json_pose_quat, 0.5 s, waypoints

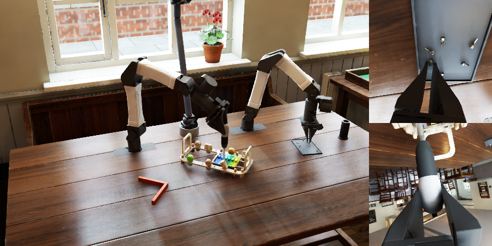R 368 17 189, 57 59 -57, -72 70 0, 34. L 301 505 15, 0 0 -100, -41 -91 0, 10. Camera 1708 -642 952, -84 30 -44, 34 94 -1
{"right": {"position": [0.368, 0.017, 0.189], "rotation": [0.428, -0.346, 0.815, 0.180], "gripper": 0.034}, "left": {"position": [0.301, 0.505, 0.015], "rotation": [0.000, 0.978, -0.210, 0.002], "gripper": 0.010}}

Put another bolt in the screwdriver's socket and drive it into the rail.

{"right": {"position": [0.368, 0.017, 0.187], "rotation": [0.428, -0.347, 0.815, 0.181], "gripper": 0.024}, "left": {"rotation": [0.000, 0.978, -0.209, 0.002], "gripper": 0.004}}
